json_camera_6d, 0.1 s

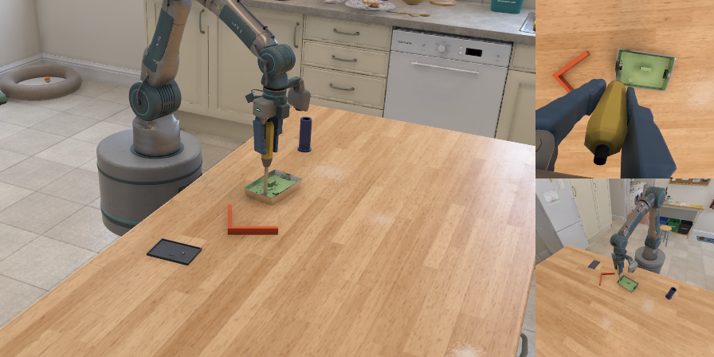R 10 -87 1867, -5 89 45, 71 -29 65, 30. Base. Camera 914, 3 -90 -44
{"arm": {"position": [0.010, -0.087, 1.867], "rotation": [-0.706, -0.355, 0.613, 0.706, -0.286, 0.648], "gripper": 0.030}, "base": [0.000, 0.000, 0.000]}

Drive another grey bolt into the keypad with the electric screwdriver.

{"arm": {"position": [0.010, -0.085, 1.867], "rotation": [-0.707, -0.351, 0.614, 0.706, -0.290, 0.647], "gripper": 0.021}, "base": [0.000, 0.000, 0.000]}
